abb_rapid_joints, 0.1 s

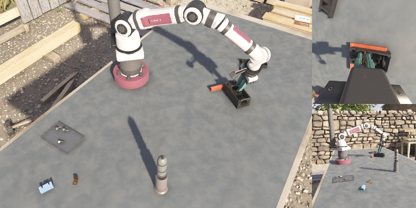R joints 33 63 57 -5 83 -72, 460 -213 54, 3 33 -94, 13 -94 -32, 12. Camera -66 -1007 880, 13 67 -73, 98 -18 0
MoveAbsJ [33.0,63.3,57.0,-5.5,83.0,-71.6], vmax, fine, tool0;
g_MoveTo 12.2;

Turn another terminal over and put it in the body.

MoveAbsJ [33.3,61.9,56.8,-6.5,85.0,-72.1], vmax, fine, tool0;
